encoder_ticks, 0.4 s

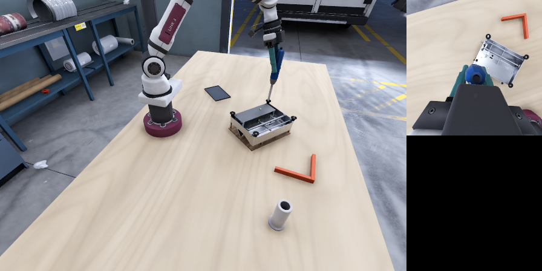R joints -34 28 83 -38 69 45, 442 216 244, 33 -12 -94, -36 -93 -1, 29. Camera 400 -648 591, -23 71 -66, 95 30 0
1661,2361,2993,1612,2836,2562,29

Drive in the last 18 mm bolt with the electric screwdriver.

1661,2360,2986,1610,2844,2556,0
